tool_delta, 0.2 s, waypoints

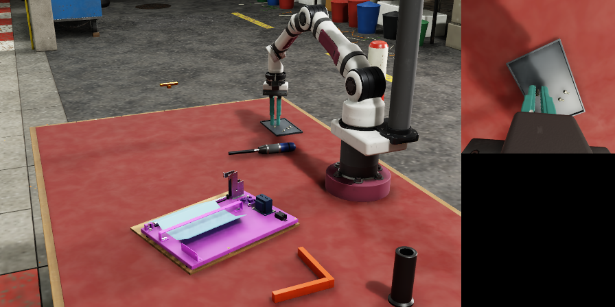R 144 674 1897, 0 100 0, 98 0 -18, 8. Camera 1456, -1 38 92, 100 2 0

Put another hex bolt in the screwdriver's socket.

R500500505500500503501
